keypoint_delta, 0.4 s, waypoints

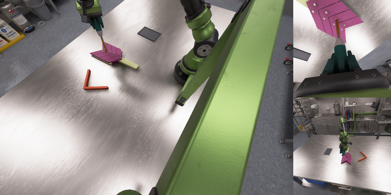R -265 365 591, -7 95 31, -97 0 -23, 35. Camera 1282, 0 92 40, 100 0 0

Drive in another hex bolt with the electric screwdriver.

R517482459460486527524486542
